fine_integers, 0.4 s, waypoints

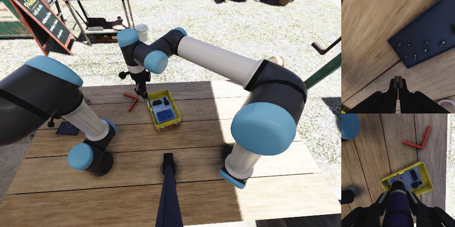R 372 116 309, 0 -1 -100, 99 -16 0, 45. L 334 608 75, 3 -27 -96, 67 72 -18, 1. Camera -94 -4 847, 50 -3 -87, -6 -100 0
37183,11631,30856,23853,20382,-77,4460,33445,60762,7532,10736,27937,-3740,144

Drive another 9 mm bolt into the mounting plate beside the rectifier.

43902,17033,33672,23866,20401,5,3475,36298,51768,8799,14059,23960,-7380,0
